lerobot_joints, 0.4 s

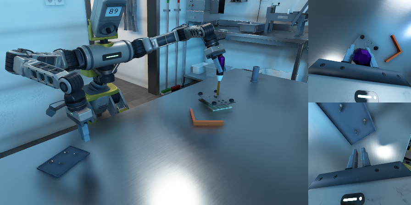R joints 117 59 -122 83 -71 80 108, 487 -373 55, 3 9 -100, -100 0 -3, 12. L joints 122 60 -109 90 -92 73 -145, 557 356 181, 51 4 -86, 8 -100 0, 32. Torso joints 234. Base. Camera 1217 -691 521, -68 61 -40, 67 75 0
{"right_j1.pos": 116.5, "right_j2.pos": 59.1, "right_j3.pos": -122.0, "right_j4.pos": 83.1, "right_j5.pos": -71.3, "right_j6.pos": 79.7, "right_j7.pos": 108.5, "right_grip.pos": 11, "left_j1.pos": 122.0, "left_j2.pos": 59.6, "left_j3.pos": -109.0, "left_j4.pos": 90.3, "left_j5.pos": -91.5, "left_j6.pos": 73.4, "left_j7.pos": -144.6, "left_grip.pos": 30, "t1.pos": 234.1, "forward.pos": 0.0, "left.pos": 0.0, "turn_left.pos": 0.0}

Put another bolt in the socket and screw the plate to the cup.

{"right_j1.pos": 114.6, "right_j2.pos": 57.6, "right_j3.pos": -124.0, "right_j4.pos": 78.4, "right_j5.pos": -74.6, "right_j6.pos": 80.6, "right_j7.pos": 116.6, "right_grip.pos": 11, "left_j1.pos": 121.4, "left_j2.pos": 59.8, "left_j3.pos": -109.3, "left_j4.pos": 90.5, "left_j5.pos": -91.6, "left_j6.pos": 72.9, "left_j7.pos": -144.5, "left_grip.pos": 20, "t1.pos": 234.0, "forward.pos": 0.0, "left.pos": 0.0, "turn_left.pos": 0.0}
